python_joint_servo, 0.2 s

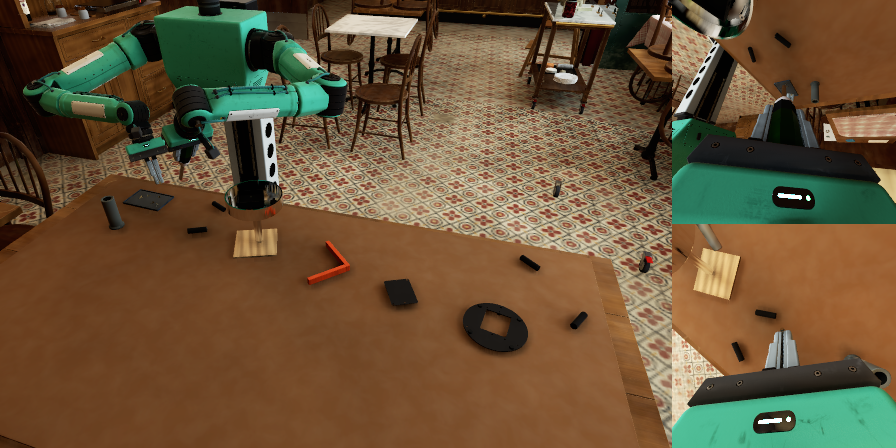R joints 72 30 -87 118 -123 68 -138, 511 13 177, 28 38 -88, 75 -66 -5, 2. L joints 86 44 -79 84 124 -94 99, 597 195 335, -35 -49 -80, 82 -58 0, 33. Torso joints 665. Base. Camera 1480 878 864, -78 -24 -59, -29 96 0
right.servo_j([1.253, 0.531, -1.513, 2.056, -2.141, 1.189, -2.415])
right.gripper.move(0.002)
left.servo_j([1.507, 0.772, -1.371, 1.472, 2.160, -1.640, 1.722])
left.gripper.move(0.033)
torso.move(0.665)
base.move(0.000, 0.000, 0.000)

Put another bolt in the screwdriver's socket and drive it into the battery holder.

right.servo_j([1.263, 0.469, -1.493, 2.000, -2.193, 1.113, -2.464])
right.gripper.move(0.000)
left.servo_j([1.508, 0.773, -1.370, 1.473, 2.161, -1.641, 1.722])
left.gripper.move(0.000)
